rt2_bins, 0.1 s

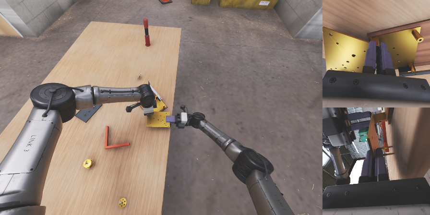R 537 15 39, -11 99 0, 1 1 -100, 3. L 562 133 56, 0 0 -100, 95 33 0, 6. Base. Head 8 60. Camera 226 10 710, 50 7 -87, 14 -99 0

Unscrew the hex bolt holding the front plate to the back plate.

0 128 128 128 128 128 128 255 128 128 128 128 128 173 243 128 128 128 128 128
